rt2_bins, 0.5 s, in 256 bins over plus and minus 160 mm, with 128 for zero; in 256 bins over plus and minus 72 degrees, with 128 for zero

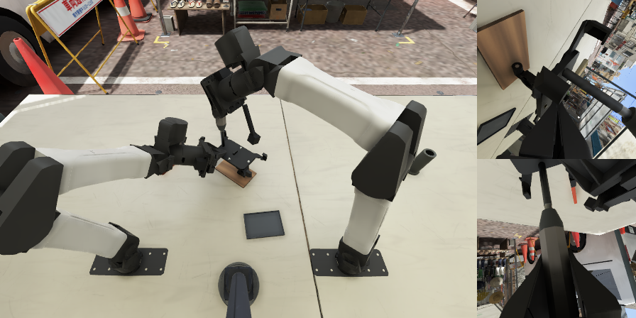R 396 55 243, 52 56 -65, -73 68 -1, 30. L 362 52 114, 25 -87 -43, 37 -33 87, 0. Camera -85 0 639, 62 0 -78, 0 -100 0

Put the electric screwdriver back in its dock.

0 129 127 131 129 129 129 187 128 128 128 128 128 128 255
